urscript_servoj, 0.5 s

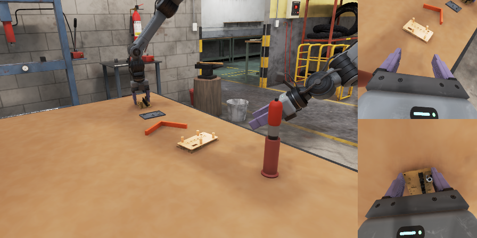R joints 30 58 -80 47 -42 -1 -2, 296 -624 21, -7 -9 -99, -98 16 5, 68. L joints 9 62 -94 104 27 3 -149, 222 176 115, 49 -66 -57, -80 -60 0, 80. Torso joints 616. Base. Camera 819 714 400, -47 -82 -33, -86 51 -4
servoj([0.5317, 1.0057, -1.3895, 0.8207, -0.7398, -0.0098, -0.0353]) # right
rq_move(71) # right
servoj([0.1512, 1.0752, -1.6380, 1.8187, 0.4725, 0.0562, -2.6090]) # left
rq_move(38) # left
set_torso([0.616])
set_base([0.000, 0.000, 0.0000])

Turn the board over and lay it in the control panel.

servoj([0.5755, 1.1983, -1.3816, 1.1509, -0.8189, -0.0982, 0.1328]) # right
rq_move(99) # right
servoj([0.1512, 1.0765, -1.6381, 1.8190, 0.4727, 0.0569, -2.6089]) # left
set_base([0.000, 0.000, 0.0002])
